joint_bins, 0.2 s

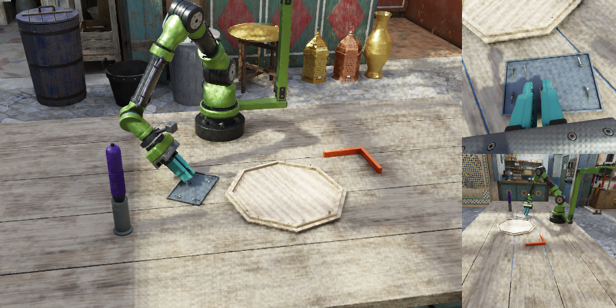R joints 29 39 -22 115 35 82 -2, 318 -136 793, 29 65 -70, 91 -41 0, 13. Camera 1481 -205 1527, -86 14 -50, 16 99 1

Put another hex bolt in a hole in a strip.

128 129 128 128 129 127 127 36
